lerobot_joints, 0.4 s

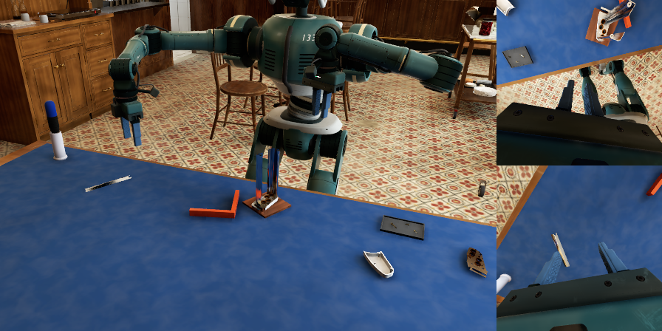R joints 94 58 -100 85 -85 83 55, 505 -358 177, 0 3 -100, 47 88 2, 70. L joints 91 51 -72 132 -76 103 62, 312 168 284, -1 -1 -100, -37 -93 1, 20. Torso joints 391. Base. Camera 1423 456 670, -81 -37 -44, -42 91 1
{"right_j1.pos": 94.1, "right_j2.pos": 57.9, "right_j3.pos": -99.7, "right_j4.pos": 85.0, "right_j5.pos": -85.1, "right_j6.pos": 83.2, "right_j7.pos": 54.6, "right_grip.pos": 64, "left_j1.pos": 91.4, "left_j2.pos": 50.6, "left_j3.pos": -71.9, "left_j4.pos": 132.3, "left_j5.pos": -75.7, "left_j6.pos": 102.8, "left_j7.pos": 61.6, "left_grip.pos": 18, "t1.pos": 391.0, "forward.pos": 0.0, "left.pos": 0.0, "turn_left.pos": 0.0}

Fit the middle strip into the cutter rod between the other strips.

{"right_j1.pos": 90.1, "right_j2.pos": 57.9, "right_j3.pos": -99.3, "right_j4.pos": 68.4, "right_j5.pos": -85.8, "right_j6.pos": 81.3, "right_j7.pos": 37.3, "right_grip.pos": 64, "left_j1.pos": 91.3, "left_j2.pos": 50.6, "left_j3.pos": -71.9, "left_j4.pos": 132.2, "left_j5.pos": -75.7, "left_j6.pos": 102.8, "left_j7.pos": 61.4, "left_grip.pos": 18, "t1.pos": 390.9, "forward.pos": 0.1, "left.pos": -0.1, "turn_left.pos": 0.0}
